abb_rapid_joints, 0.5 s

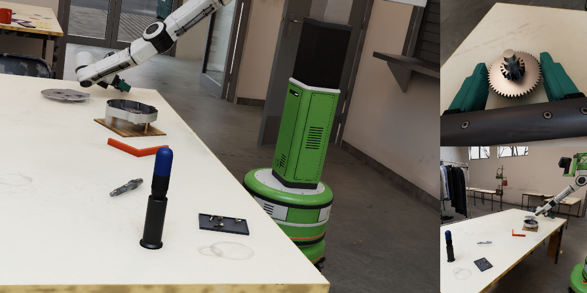R joints -8 43 79 32 -107 -98 -48, 663 -258 28, -78 -46 -43, -50 86 0, 67. Torso joints 505. Base. Camera 1095 2284 553, -33 -91 -27, -94 29 17
MoveAbsJ [-8.2,43.2,79.2,32.1,-106.9,-98.0,-47.6], vmax, fine, tool0;
g_MoveTo 66.8;
Set_torso [505.3];
Set_base [0.0,0.0,0.0];

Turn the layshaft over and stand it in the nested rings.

MoveAbsJ [-21.1,45.0,86.8,59.1,-94.9,-88.4,-65.4], vmax, fine, tool0;
g_MoveTo 57.1;
Set_torso [506.4];
Set_base [0.0,-0.1,0.0];
